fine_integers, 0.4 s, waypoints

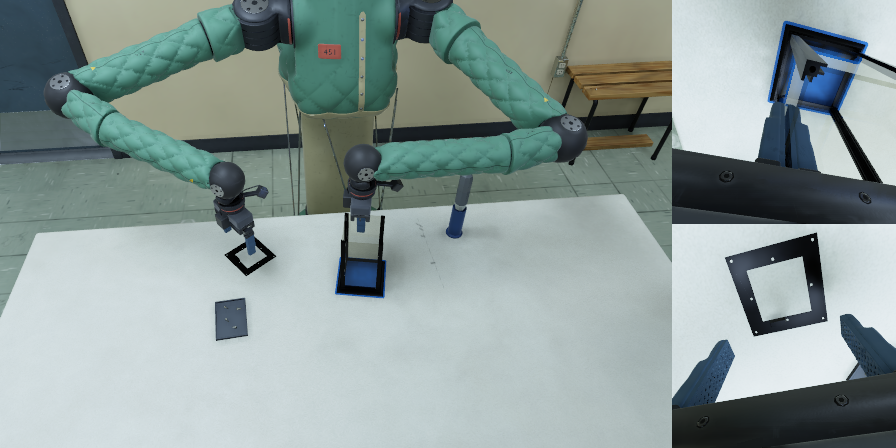R 572 -325 87, -1 0 -100, 79 61 0, 100. L 613 -3 147, 0 1 -100, 98 -19 0, 2. Base. Camera 1534 -140 1114, -69 5 -72, 8 100 -1
57174,-32517,8736,-13789,-28133,-7,10023,61274,-345,14733,-24183,-19950,-98,183,0,0,0

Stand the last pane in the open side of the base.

57166,-32531,8739,-13789,-28133,-9,10023,61265,-343,14514,-24145,-19945,-127,7,2,-3,2
